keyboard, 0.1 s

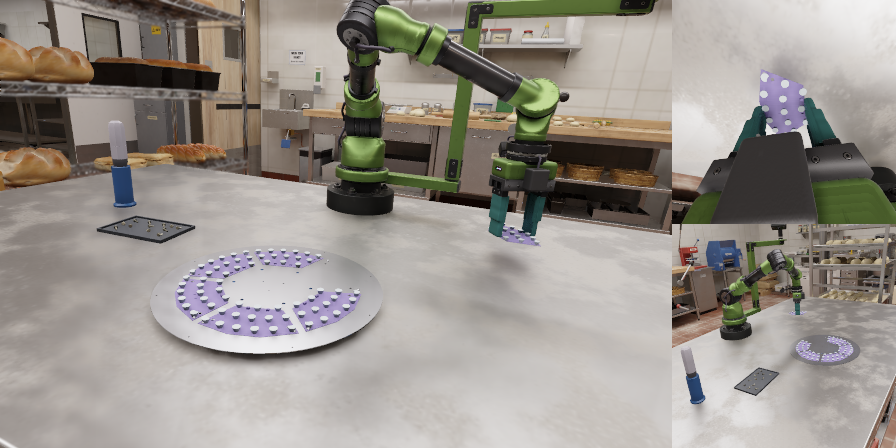R 330 210 682, 0 100 0, -98 0 -18, 56. Camera 263, 2 30 95, 100 -5 0

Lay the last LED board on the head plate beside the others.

> a20 f1 s9 q1 x2
